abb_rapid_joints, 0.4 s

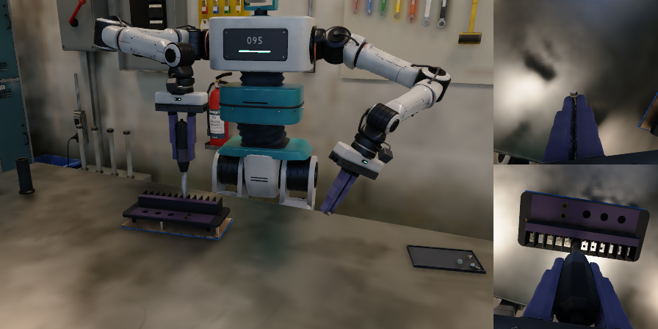R joints 98 32 -103 102 -86 80 69, 447 -118 185, 1 0 -100, 1 -100 0, 33. L joints 40 66 -56 101 -90 62 61, 443 268 71, 12 -44 -89, 59 -69 42, 4. Torso joints 395. Base. Camera 1460 332 495, -92 -25 -29, -26 97 0
T_ROB_R: MoveAbsJ [97.9,31.6,-102.7,102.1,-85.6,80.4,68.9], vmax, fine, tool0;
T_ROB_R: g_MoveTo 32.8;
T_ROB_L: MoveAbsJ [39.8,65.5,-55.9,100.6,-89.8,62.2,61.5], vmax, fine, tool0;
T_ROB_L: g_MoveTo 3.6;
Set_torso [394.7];
Set_base [0.0,0.0,0.0];

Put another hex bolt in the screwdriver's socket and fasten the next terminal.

T_ROB_R: MoveAbsJ [97.4,31.8,-102.8,101.9,-85.6,80.1,68.6], vmax, fine, tool0;
T_ROB_R: g_MoveTo 0.0;
T_ROB_L: MoveAbsJ [36.3,61.5,-56.1,107.8,-91.7,54.4,38.5], vmax, fine, tool0;
T_ROB_L: g_MoveTo 0.2;
Set_base [0.0,-0.1,0.0];
